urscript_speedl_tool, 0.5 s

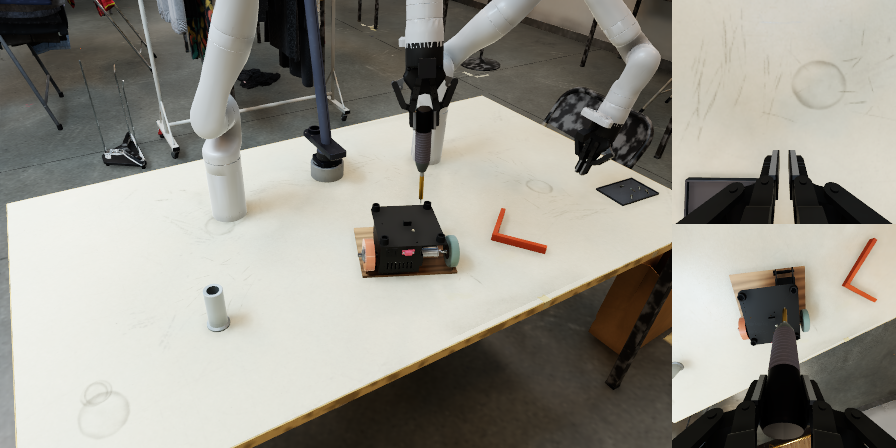R 187 438 983, 6 96 -28, 100 -7 -2, 33. L 716 711 1277, -21 98 -4, -47 -7 88, 9. Camera 787, 1 59 81, 100 -1 0

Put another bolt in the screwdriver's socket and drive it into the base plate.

speedl(in_tool([-0.001, -0.016, 0.033, 0.11, -0.09, -0.04]), a=5) # right
rq_move(184) # right
speedl(in_tool([-0.180, -0.082, -0.027, 0.09, -0.28, -0.04]), a=5) # left
rq_move(227) # left
